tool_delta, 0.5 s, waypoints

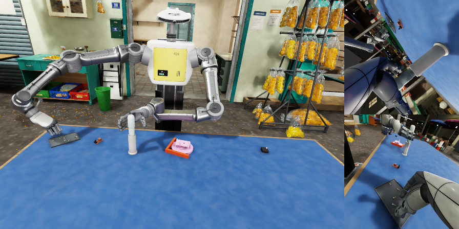R -622 581 917, 9 95 29, 92 4 -40, 0, tips 18 39 122, 19 63 124, 7 46 80, -11 44 71. L -173 470 821, -2 6 -100, 99 -13 -3, 104, tips 9 10 133, 24 -111 135, 6 -112 136, -11 -113 132. Base. Camera 628, 2 43 90, 100 -5 0

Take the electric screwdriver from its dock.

R500500500t500500500i500500500m500500500r500500500 L501501552500500500500t500500501i500498500m500500499r500500500 B500500500
